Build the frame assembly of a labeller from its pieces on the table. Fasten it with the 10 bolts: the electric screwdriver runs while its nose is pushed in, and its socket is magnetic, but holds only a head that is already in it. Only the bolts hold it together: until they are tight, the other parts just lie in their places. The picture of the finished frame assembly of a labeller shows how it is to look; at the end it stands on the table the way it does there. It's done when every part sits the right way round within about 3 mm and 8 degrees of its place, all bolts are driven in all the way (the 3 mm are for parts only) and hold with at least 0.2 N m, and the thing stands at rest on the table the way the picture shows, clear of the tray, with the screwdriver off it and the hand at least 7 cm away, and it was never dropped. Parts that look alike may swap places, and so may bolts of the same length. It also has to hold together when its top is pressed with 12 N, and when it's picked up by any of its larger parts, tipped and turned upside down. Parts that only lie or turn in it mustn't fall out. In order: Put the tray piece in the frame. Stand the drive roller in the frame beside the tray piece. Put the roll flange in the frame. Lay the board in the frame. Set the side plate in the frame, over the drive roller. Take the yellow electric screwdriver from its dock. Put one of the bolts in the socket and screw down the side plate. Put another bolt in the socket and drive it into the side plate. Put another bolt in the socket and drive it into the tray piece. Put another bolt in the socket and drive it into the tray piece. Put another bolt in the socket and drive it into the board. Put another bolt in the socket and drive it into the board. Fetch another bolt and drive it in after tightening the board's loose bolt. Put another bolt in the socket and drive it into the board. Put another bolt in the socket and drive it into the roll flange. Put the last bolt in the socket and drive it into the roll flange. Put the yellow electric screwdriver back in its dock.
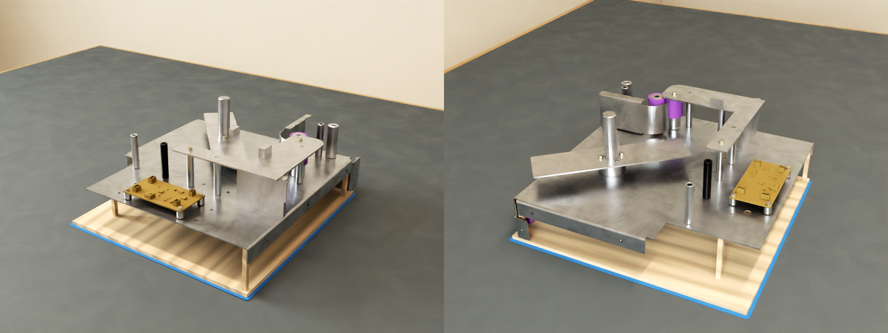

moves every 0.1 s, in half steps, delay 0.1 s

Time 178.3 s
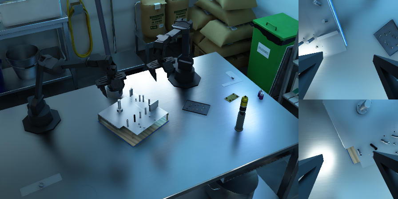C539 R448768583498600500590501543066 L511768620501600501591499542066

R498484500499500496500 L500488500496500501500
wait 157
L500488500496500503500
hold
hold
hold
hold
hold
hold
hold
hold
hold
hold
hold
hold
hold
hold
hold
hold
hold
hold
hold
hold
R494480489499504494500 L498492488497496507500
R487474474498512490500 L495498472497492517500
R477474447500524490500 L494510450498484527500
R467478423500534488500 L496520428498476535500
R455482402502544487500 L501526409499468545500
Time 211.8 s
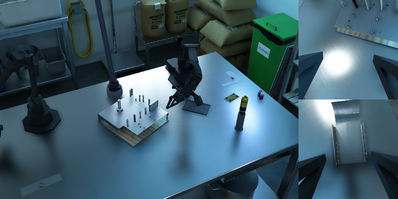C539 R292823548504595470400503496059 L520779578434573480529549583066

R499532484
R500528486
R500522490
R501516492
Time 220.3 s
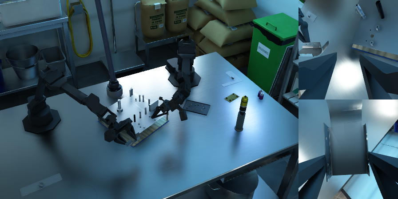C539 R477799534559579484581441505049 L500788567423559477522559578030

R577470596486468492500
R564470578488476492500
R547470551491482493500
R531472527493490493500
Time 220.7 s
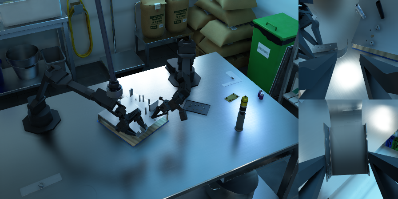C539 R487798549562578489578441521049 L500788567423559477522559578030

R518468511495494493500
R508462501497498492500
R505458495496500490500
hold
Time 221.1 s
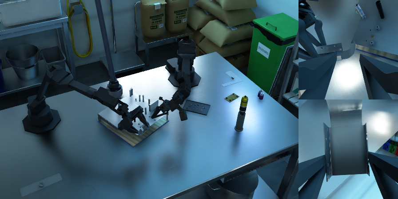C539 R489798551562577490577441523049 L500787567423559477522559578030

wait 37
L496464501
L492460503490498502500
L487462506489498504500
L481468507
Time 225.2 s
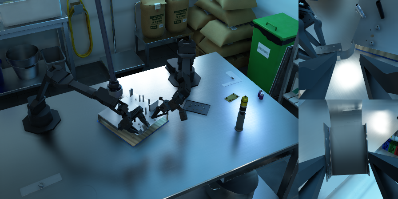C539 R489798550563577490577441523049 L500788567423559477522559578030

L477468508
L479472508489498504500
L483470507
L487466504
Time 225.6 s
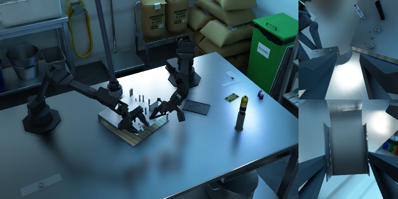C539 R489798550563577490577441523049 L497791568422558476521560577030

L492464501
L498468498492500501500
L500470498494500501500
L500472498
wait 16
L499472496494500501484
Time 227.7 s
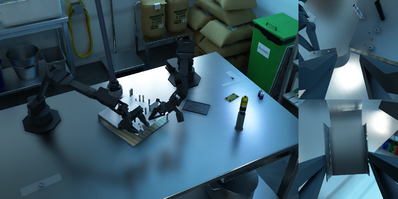C539 R489798550563577490577440523049 L497792568423558475520560578030

L493480495
L488490492
L480498489496498503500
L475504486
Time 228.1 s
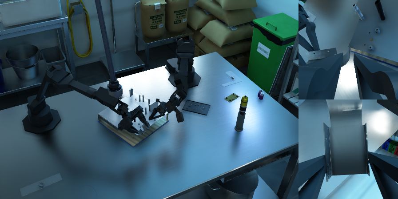C539 R489798550563577490577440523049 L496793568423558475520560578014

L473502486
L476498488496500503500
L480494489
L484488491
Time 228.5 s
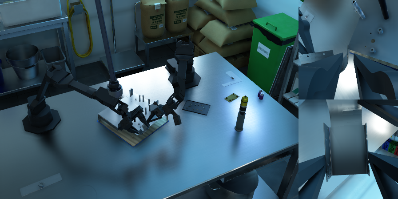C539 R489798550563577490577440523049 L493796567423558476520559578014

hold
hold
L497472492
L499466494492500501486
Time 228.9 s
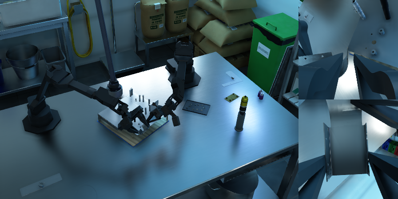C539 R489798550563577490577440523049 L492797567423558476520559578014

L499466496
hold
hold
hold
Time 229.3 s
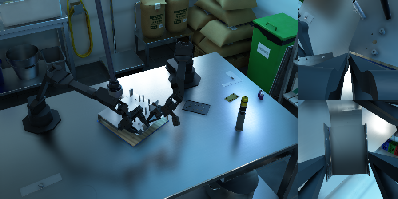C539 R489797550563577490577441524049 L492797567423558476521560577002

hold
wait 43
R504464497497500492514
R504464497497500492510
hold
